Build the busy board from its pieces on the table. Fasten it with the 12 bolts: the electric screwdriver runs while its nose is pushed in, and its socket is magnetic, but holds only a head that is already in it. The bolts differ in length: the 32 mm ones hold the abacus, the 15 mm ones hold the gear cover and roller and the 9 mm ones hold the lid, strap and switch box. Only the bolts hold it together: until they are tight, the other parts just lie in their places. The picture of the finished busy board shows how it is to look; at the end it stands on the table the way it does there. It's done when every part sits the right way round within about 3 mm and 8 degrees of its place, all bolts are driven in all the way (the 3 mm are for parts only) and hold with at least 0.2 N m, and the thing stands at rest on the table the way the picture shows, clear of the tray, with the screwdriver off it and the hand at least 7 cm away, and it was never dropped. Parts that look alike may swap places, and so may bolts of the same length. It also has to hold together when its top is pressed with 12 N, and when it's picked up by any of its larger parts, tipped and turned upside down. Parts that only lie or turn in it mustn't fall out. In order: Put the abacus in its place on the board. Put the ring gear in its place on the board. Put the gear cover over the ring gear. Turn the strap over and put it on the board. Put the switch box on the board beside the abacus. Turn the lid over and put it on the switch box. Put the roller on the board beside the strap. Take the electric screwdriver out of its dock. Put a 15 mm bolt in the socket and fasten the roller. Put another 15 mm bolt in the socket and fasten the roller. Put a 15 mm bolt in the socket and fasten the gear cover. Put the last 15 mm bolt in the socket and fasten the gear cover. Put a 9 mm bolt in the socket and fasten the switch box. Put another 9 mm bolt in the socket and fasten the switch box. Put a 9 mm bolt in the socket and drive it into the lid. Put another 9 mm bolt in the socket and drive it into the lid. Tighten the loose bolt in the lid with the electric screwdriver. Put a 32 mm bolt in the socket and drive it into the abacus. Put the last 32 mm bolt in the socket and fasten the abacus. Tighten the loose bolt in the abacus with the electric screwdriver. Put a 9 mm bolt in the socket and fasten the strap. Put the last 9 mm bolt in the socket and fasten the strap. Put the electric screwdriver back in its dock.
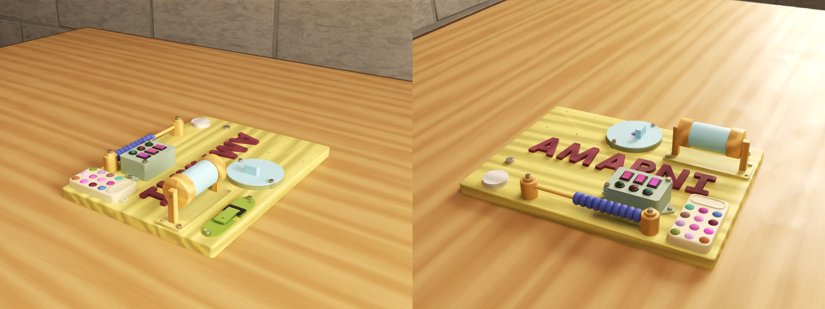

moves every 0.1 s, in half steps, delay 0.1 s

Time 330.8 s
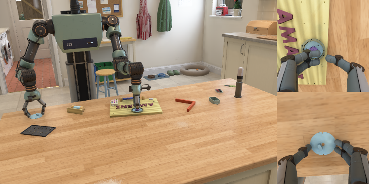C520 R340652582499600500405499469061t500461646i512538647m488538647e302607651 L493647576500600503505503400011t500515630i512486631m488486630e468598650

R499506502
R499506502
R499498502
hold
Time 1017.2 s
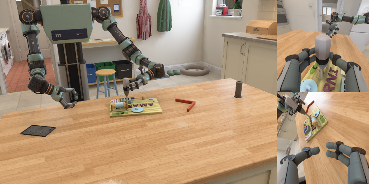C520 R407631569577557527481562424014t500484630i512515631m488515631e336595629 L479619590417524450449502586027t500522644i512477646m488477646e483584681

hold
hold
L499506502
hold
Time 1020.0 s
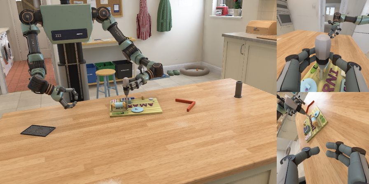C520 R407631569577557527481562424014t500484630i512515631m488515631e336595629 L479618590420525445444502583027t500522644i512477646m488477646e483585686

L499498502498498499500
L499496502500504500500
L498496499500508500500
L498496499500508500500
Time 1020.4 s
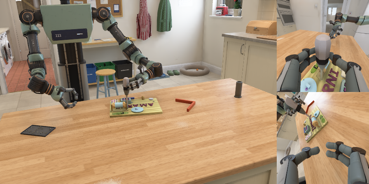C520 R407631569577557527481562424014t500484630i512515631m488515631e336595629 L479618590421525444442502582027t500522644i512477646m488477646e483586687

L498496501500502500500
L497494503500496500500
L497494503500492500500
L497494503500492500500
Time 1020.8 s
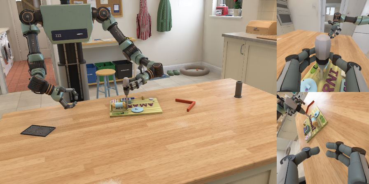C520 R407631569577557527481562424014t500484630i512515631m488515631e336595629 L479618590420525445444501583027t500522644i512477646m488477646e483585686

L498494501498498499500
L498494501498504499500
L498492499500508500500
L498492499500508500500
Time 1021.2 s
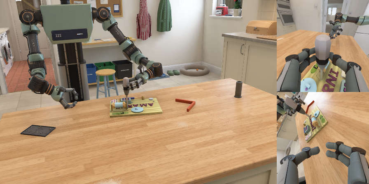C520 R407631569577557527481562424014t500484630i512515631m488515631e336595629 L479618590421525444442502582027t500522644i512477646m488477646e483586688

L498494501500502500500
L497496503501496498500
L497494503500492500500
L497494503500492500500
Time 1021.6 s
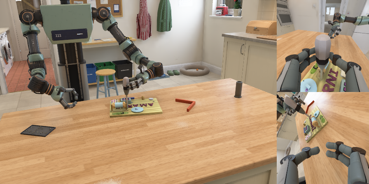C520 R407631569577557527481562424014t500484630i512515631m488515631e336595629 L479618590420525445444502583027t500522644i512477646m488477646e483585686

L497494503500498500500
L498492501500504500500
hold
hold
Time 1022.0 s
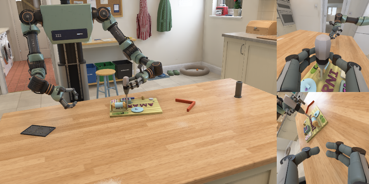C520 R407631569577557527481562424014t500484630i512515631m488515631e336595629 L479617590421525444442502582027t500522644i512477646m488477646e484585688

hold
hold
hold
hold
hold
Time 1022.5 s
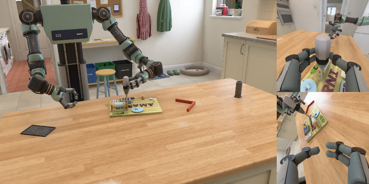C520 R407631569577557527481562424014t500484630i512515631m488515631e336595629 L479617590421525444443502582027t500522644i512477646m488477646e484585688

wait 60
Lt500469485
hold
hold
hold
hold
hold
hold
hold
hold
hold
hold
hold
hold
hold
hold
hold
hold
hold
hold
hold
hold
hold
hold
hold
hold
hold
hold
hold
hold
hold
hold
hold
hold
hold
hold
hold
hold
hold
hold
hold
hold
hold
hold
hold
hold
hold
hold
hold
hold
hold
hold
hold
hold
hold
hold
hold
hold
hold
R487502494503510505500 L498482501
R471506486509524513500 L499464504
R456512478514538518500 L497444503
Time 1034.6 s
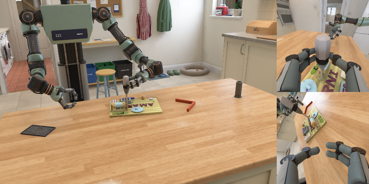C520 R406632568577559524475563427014t500484630i512515631m488515631e336596630 L479615590421525444443502582027t500522644i512477646m488477646e484585688

R449514474517546523500 L493426502m500526489
R446514471518550526500 L485420500499498504500
R446514469518550526500t500501500i500499500m500499500 L474424497497496512500
R448516470518550526500 L451442491495492519500
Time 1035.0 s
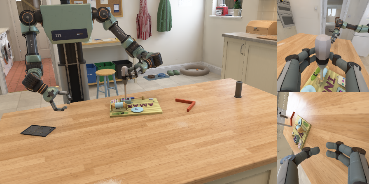C520 R394635562571570507442564450014t500484630i512515631m488515631e329597634 L477600590421523443442501581027t500522644i512477646m488477646e488582693

R447516467518552527500 L429458487493488527500
R447516467518550527500 L417472486494486531500
R446516469520552526500 L413476485493484533500
R447514467518550526500 L415476486494484531500
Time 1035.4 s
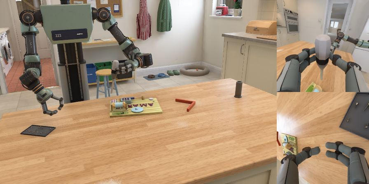C520 R383639554555583493417554486012t500485630i512514631m488514631e326598634 L462591586424505435435491576027t500522644i512477646m488477646e482587698

R447514465518550527500 L415476486494486531500
R449516466518550527500 L419478487492486529500
R449518466519552528500t500501500i500499500m500499500 L425480488493486527500
R452516464518550526500t500502499i500498499m500498499 L442484493494490521500
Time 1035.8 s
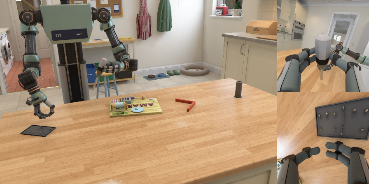C520 R371643547534593489410536526012t500485630i512514631m488514631e327596630 L444586582433485427430479569027t500522644i512477646m488477646e464596701

R450516464518552527500t500501500i500499500m500499500 L458488495496494515500
R449516466518550527500 L480494499498498508500
R449516466518550527500 L494496500
R458512472515542523500
